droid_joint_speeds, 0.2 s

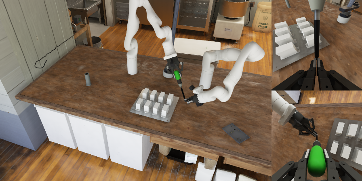R joints 53 18 -4 100 -1 33 -43, 365 141 272, 25 43 -87, 26 -89 -37, 34. L joints -41 59 -48 96 -1 66 121, 423 242 114, -38 -65 -66, -87 50 0, 2. Camera 1689 368 1190, -72 -30 -62, -36 93 -3

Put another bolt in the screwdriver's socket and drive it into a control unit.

[0.14, 0.01, 0.18, -0.04, -0.09, 0.06, -0.60, 0.71, 0.00, 0.00, 0.00, 0.00, 0.00, 0.00, 0.00, 1.00]
